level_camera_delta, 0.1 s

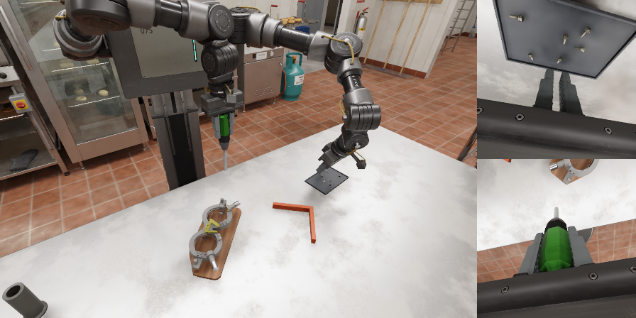R -50 379 654, -1 100 0, -85 -1 -53, 33. L 307 604 753, -26 91 32, -78 0 -63, 10. Base. Camera 642, -1 59 81, 100 2 0

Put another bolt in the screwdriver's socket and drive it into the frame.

R500499500500500500468 L499512501500500500500 B500500500
